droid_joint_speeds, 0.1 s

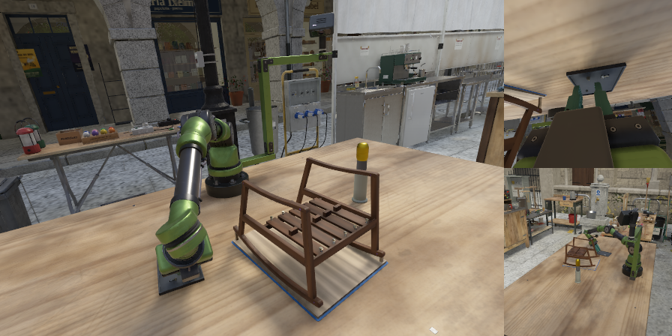R joints 30 69 7 46 -68 131 -66, 386 -260 35, -64 6 -77, -9 -100 0, 25. Camera 871 -317 416, -84 41 -35, 47 88 -9

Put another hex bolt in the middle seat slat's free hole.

[0.01, 0.03, -0.01, -0.05, -0.01, 0.02, -0.03, 0.85]
